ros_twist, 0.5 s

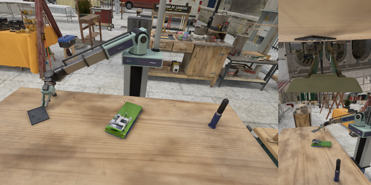R 558 -594 37, 87 12 -47, -13 99 1, 11. Base. Camera 1270 -1 686, -82 3 -57, -1 100 8

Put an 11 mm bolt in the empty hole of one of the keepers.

twist: {linear: {x: 0.064, y: 0.011, z: -0.025}, angular: {x: 0.00, y: 0.00, z: -0.02}}
gripper: {position: 0.011}
cmd_vel: {linear: {x: 0.000, y: 0.000}, angular: {z: 0.000}}
